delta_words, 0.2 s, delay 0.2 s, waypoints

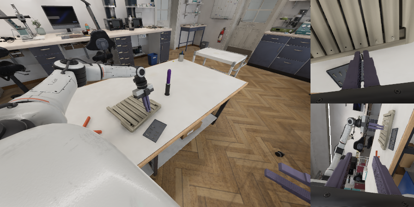R 364 359 91, -78 0 62, 0 100 0, 46. L -48 507 499, 18 97 -19, 70 1 71, 6. Base. Head 38 42. Camera 1338, 0 67 74, 100 0 0

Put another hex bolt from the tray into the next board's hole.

R right 0 ccw 1 L left 11 up 4 away 10 tipnear 8 cw 1 tipright 9 close 3 B500500500 E501500
